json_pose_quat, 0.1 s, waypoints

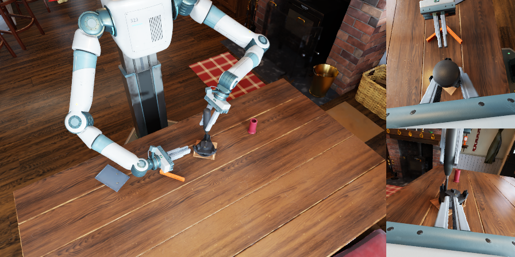R 558 -38 96, -9 97 -24, 100 9 -1, 10. L 526 88 177, 5 -49 -87, -99 -10 0, 37. Base. Camera 1318 -409 1220, -58 31 -75, 49 87 -2
{"right": {"position": [0.558, -0.038, 0.096], "rotation": [0.459, -0.534, -0.577, -0.414], "gripper": 0.010}, "left": {"position": [0.526, 0.088, 0.177], "rotation": [0.169, 0.718, -0.648, 0.189], "gripper": 0.037}, "base": [0.000, 0.000, 0.000]}

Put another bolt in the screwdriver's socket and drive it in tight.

{"right": {"rotation": [0.456, -0.534, -0.578, -0.415]}, "left": {"position": [0.526, 0.087, 0.177], "rotation": [0.168, 0.722, -0.644, 0.190], "gripper": 0.000}, "base": [0.000, 0.000, 0.001]}
